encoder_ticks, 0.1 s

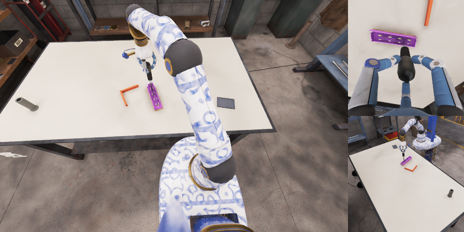R joints -25 42 4 58 -3 78 32, 584 267 207, 4 1 -100, 100 -6 4, 29, tips 0 -22 145, 17 12 145, -22 12 146. Torso joints 454. Base. Camera 5 148 700, 48 -2 -88, -5 -100 0
1764,2529,2097,2708,2009,2932,2414,29,0,-22,145,17,12,145,-22,12,146,454,0,0,2048

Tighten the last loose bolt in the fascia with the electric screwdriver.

1763,2531,2096,2712,2010,2926,2420,14,-2,-3,136,-4,3,134,9,-7,126,454,0,0,2048
